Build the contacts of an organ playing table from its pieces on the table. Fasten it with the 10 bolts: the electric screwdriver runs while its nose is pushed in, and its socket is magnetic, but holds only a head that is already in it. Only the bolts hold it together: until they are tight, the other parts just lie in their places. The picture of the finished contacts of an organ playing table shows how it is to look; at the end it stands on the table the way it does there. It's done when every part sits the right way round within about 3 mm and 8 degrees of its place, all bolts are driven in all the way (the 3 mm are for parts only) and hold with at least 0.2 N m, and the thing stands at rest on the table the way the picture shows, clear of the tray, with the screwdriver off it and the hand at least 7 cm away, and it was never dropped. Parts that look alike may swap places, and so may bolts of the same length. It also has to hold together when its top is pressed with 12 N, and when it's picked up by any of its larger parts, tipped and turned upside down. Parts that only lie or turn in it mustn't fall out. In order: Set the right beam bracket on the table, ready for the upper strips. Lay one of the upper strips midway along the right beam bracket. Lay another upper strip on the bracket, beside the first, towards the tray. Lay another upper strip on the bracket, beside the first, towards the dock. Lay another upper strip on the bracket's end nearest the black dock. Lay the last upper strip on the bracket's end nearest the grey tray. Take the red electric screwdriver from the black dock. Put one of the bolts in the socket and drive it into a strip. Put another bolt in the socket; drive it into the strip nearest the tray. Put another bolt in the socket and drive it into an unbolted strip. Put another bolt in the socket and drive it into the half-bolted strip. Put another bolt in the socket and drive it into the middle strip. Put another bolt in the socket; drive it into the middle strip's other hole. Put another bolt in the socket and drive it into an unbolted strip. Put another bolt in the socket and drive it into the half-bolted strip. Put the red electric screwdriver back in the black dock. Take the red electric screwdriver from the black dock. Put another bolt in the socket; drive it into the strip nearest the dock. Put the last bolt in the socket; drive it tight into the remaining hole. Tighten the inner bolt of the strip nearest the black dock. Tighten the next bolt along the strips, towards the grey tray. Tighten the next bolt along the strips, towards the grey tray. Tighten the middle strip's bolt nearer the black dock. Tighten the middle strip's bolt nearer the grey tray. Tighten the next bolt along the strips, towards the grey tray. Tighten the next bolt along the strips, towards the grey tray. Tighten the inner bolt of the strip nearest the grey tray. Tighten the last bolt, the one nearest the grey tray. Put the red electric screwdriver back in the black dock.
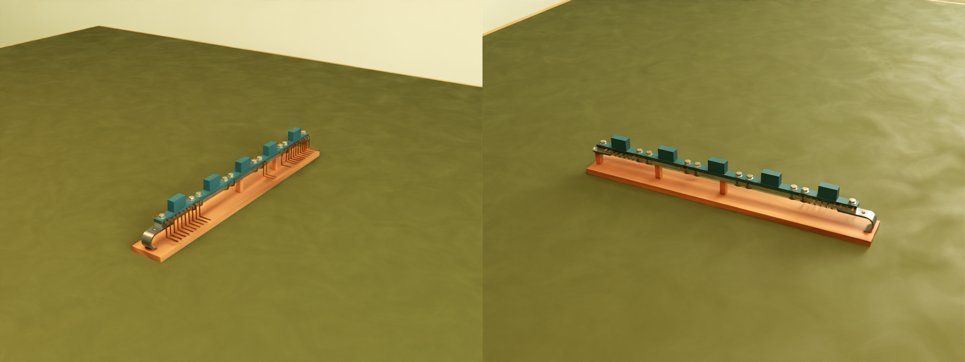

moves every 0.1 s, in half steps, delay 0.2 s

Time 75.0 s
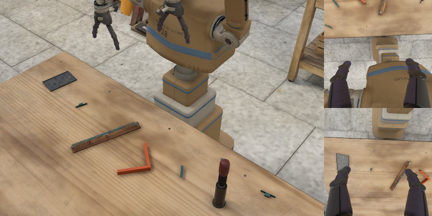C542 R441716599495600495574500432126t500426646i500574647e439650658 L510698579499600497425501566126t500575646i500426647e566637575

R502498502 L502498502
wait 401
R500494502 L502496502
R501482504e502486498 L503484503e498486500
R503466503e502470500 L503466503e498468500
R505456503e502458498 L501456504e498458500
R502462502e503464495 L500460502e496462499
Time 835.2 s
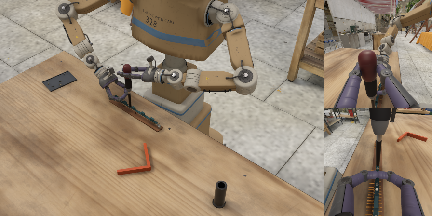C542 R451779575561556444433500426000t500493629i500504630e388712659 L459736577410506544543497590011t500492650i500464657e580723538

Lt508452460i491559484
Lt508452461i491559484
Lt509450458i491560484
Lt508451459i491560484
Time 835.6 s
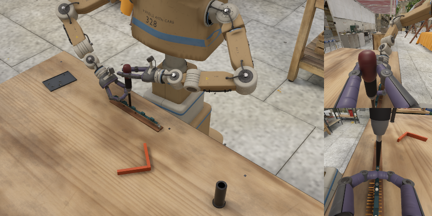C542 R451779575561556444433500426000t500493629i500504630e388712659 L459736577410506544543497590011t500492650i500464657e580723538

Lt508452460i491560484
Lt508452461i491560484
Lt508452461i491560484
Lt509451458i491560484
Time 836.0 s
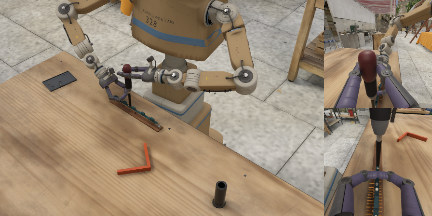C542 R451779575561556444433500426000t500493629i500504630e388712659 L459736577410506544543497590011t500492650i500464657e580723538

Lt508452461i491560484
Lt509449456i491560484
Lt509451459i491560484
Lt508453461i491560484
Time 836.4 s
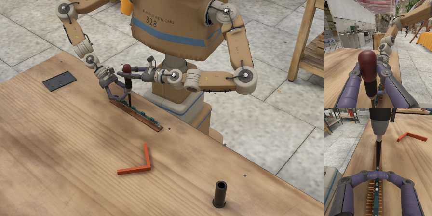C542 R451779575561556444433500426000t500493629i500504630e388712659 L459736577410506544543497590011t500492650i500464657e580723538

Lt509450458i491560483
Lt508451459i491560483
Lt508453462i491560483
Lt509451459i491559484
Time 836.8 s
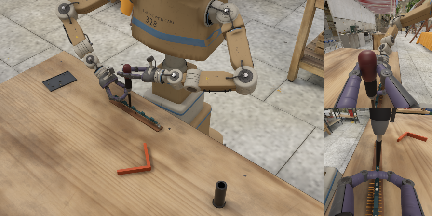C542 R451779575561556444433500426000t500493629i500504630e388712659 L459736577410506544543497590011t500491650i500464657e580723538

Lt508451459i491559484
Lt508452461i491559484
Lt509451459i491559484
Lt508451459i491559484
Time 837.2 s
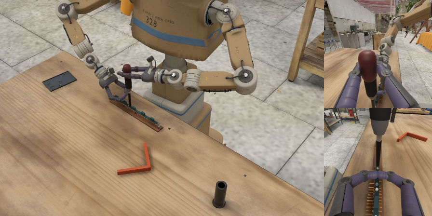C542 R451779575561556444433500426000t500493629i500504630e388712659 L459736577410506544543497590011t500492650i500465657e580723538

Lt509450458i491559484
Lt509450458i491559485
Lt508453461i491559485
Lt508452461i491559485
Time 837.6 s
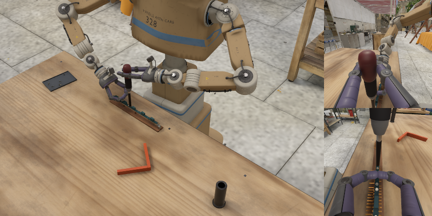C542 R451779575561556444433500426000t500493629i500504630e388712659 L459736577410506544543497590011t500492650i500464657e580723538

Lt509450456i491560484
Lt509452459i491561484
Lt508453462i491561484
Lt509451458i491560484
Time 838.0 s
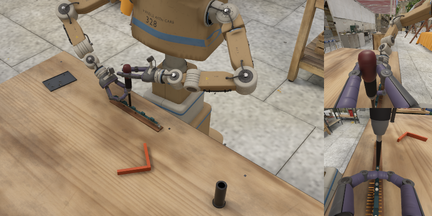C542 R451779575561556444433500426000t500493629i500504630e388712659 L459736577410506544543497590012t500491650i500463657e580723538

Lt508453461i491560484
Lt509451459i491560484
Lt508452461i491560484
Lt509450457i491560484
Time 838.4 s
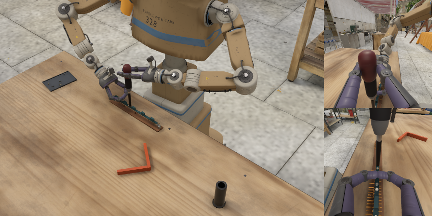C542 R451779575561556444433500426000t500493629i500504630e388712659 L459736577410506544543497590011t500491650i500463657e580723538

Lt509450457i491560484
Lt509450458i491560484
Lt509451459i491560484
Lt508453462i491560484
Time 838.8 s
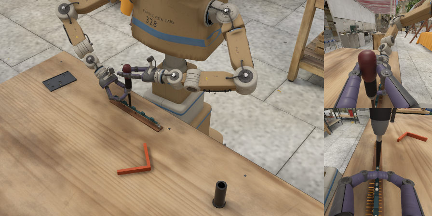C542 R451779575561556444433500426000t500493629i500504630e388712659 L459736577410506544543497590011t500491650i500463657e580723538

Lt509450458i491560484
Lt508452461i491560484
Lt508452461i491560484
Lt508453462i491560484
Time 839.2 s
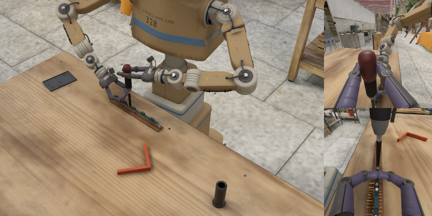C542 R451779575561556444433500426000t500493629i500504630e388712659 L459736577410506544543497590012t500492650i500463657e580723538

Lt508452461i491561484
Lt508452461i491561484
Lt509451459i491561484
Lt509451459i491561484
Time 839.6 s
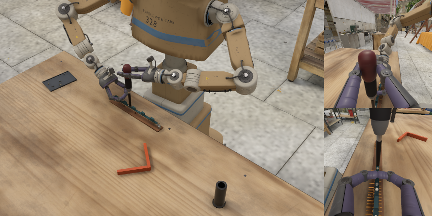C542 R451779575561556444433500426000t500493629i500504630e388712659 L459736577410506544543497590012t500492650i500463657e580723538

Lt508452461i491561483
Lt509450458i491561483
Lt509450458i491561483
Lt509452460i491560483
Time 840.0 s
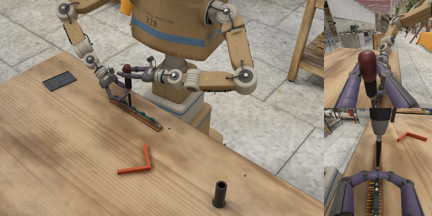C542 R451779575561556444433500426000t500493629i500504630e388712659 L459736577410506544543497590012t500492650i500463657e580723538

Lt508452461i491560484
Lt508452460i491560484
Lt509451459i491559484
Lt509452460i491560484
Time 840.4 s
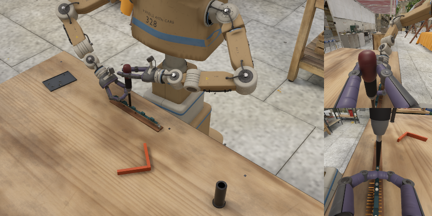C542 R451779575561556444433500426000t500493629i500504630e388712659 L459736577410506544543497590010t500491650i500465657e580723538

Lt509450458i491561484
Lt509451459i491561484
Lt508453462i491561484
Lt509452460i491561484
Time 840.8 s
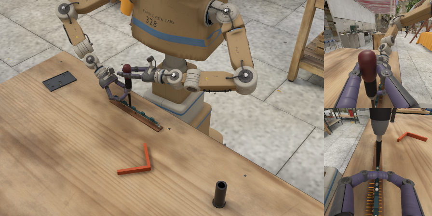C542 R451779575561556444433500426000t500493629i500504630e388712659 L459736577410506544543497590012t500492650i500463657e580723538

Lt508453462i491561483
Lt509450458i491561483
Lt509452460i491561483
Lt508453462i491560483
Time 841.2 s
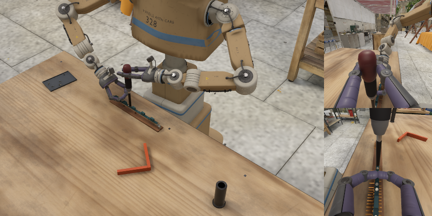C542 R451779575561556444433500426000t500493629i500504630e388712659 L459736577410506544543497590011t500491650i500463657e580723538

L502498502t508452461i491560484
L502500502t509450457i491560484
Lt508452461i491559484
L500500502t508453461i491560484
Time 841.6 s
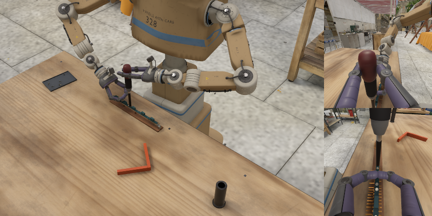C542 R451779575561556444433500426000t500493629i500504630e388712659 L459736578410506544543497590011t500492650i500465657e580723538

Lt509451458i491561484
Lt509452461i491561484
Lt509451458i491561484
Lt509452461i491561483
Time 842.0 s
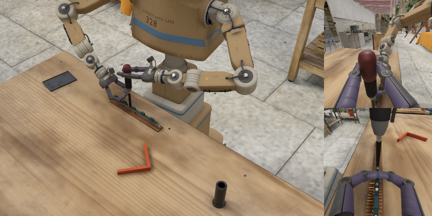C542 R451779575561556444433500426000t500493629i500504630e388712659 L459736578410506544543498590011t500491650i500463657e580723538

Lt508452461i491561483
Lt509451459i491561483
Lt509450457i491560483
Lt509451459i491560484
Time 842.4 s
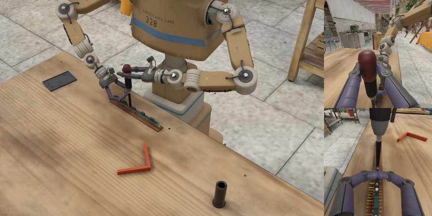C542 R451779575561556444433500426000t500493629i500504630e388712659 L459736578410506544543498590011t500492650i500464657e580723538

Lt509450458i491560484
Lt508453462i491559484
Lt509450458i491560484
Lt509450458i491561484
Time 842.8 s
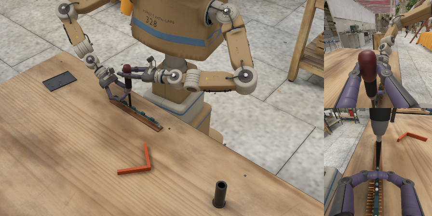C542 R451779575561556444433500426000t500493629i500504630e388712659 L459736578410506544543498590011t500491650i500464657e580723538

Lt509450458i491561484
Lt509451459i491561484
Lt509450457i491561483
Lt509451459i491561483
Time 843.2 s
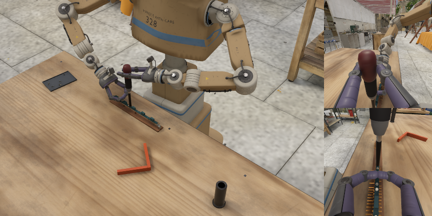C542 R451779575561556444433500426000t500493629i500504630e388712659 L459736578410506544543498590012t500492650i500463657e580723538

Lt509452461i491561483
Lt509450457i491560483
Lt509450457i491560484
Lt508452461i491559484
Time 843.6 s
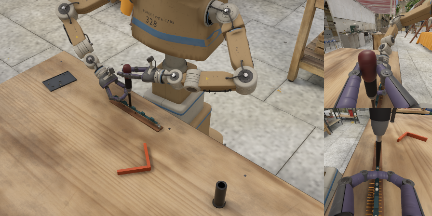C542 R451779575561556444433500426000t500493629i500504630e388712659 L459736578410506544543498590011t500492650i500465657e580723538

Lt508453461i491559484
Lt509451458i491560484
Lt509452461i491560484
Lt509450457i491560484
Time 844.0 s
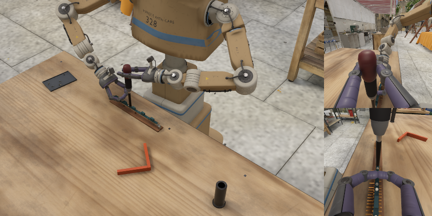C542 R451779575561556444433500426000t500493629i500504630e388712659 L459736578410506544543498590011t500491650i500464657e580723538

Lt509452460i491560484
Lt509452461i491560484
Lt509449456i491560484
Lt509451458i491560484
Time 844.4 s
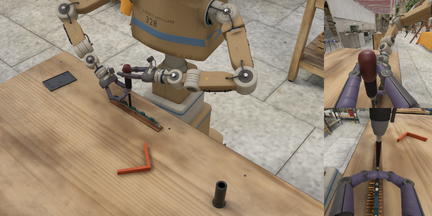C542 R451779575561556444433500426000t500493629i500504630e388712659 L459736578410506544543498590011t500492650i500464657e580723538

Lt509452461i491560484
Lt509450457i491560484
Lt509452460i491560484
Lt509450456i491560484
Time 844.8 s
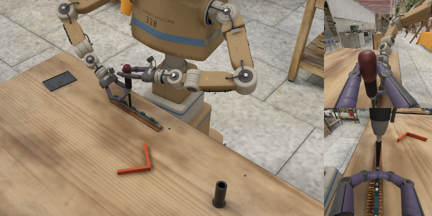C542 R451779575561556444433500426000t500493629i500504630e388712659 L459736578410506544543498590011t500491650i500464657e580723538

Lt509451458i491560484
Lt509453461i491560484
Lt509451458i491560484
Lt508454462i491560484
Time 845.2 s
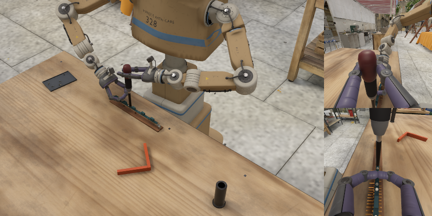C542 R451779575561556444433500426000t500493629i500504630e388712659 L459736578410506544543498590011t500491650i500464657e580723538

Lt509451458i491559484
Lt509451458i491559484
Lt509453461i491559484
Lt509450457i491559484
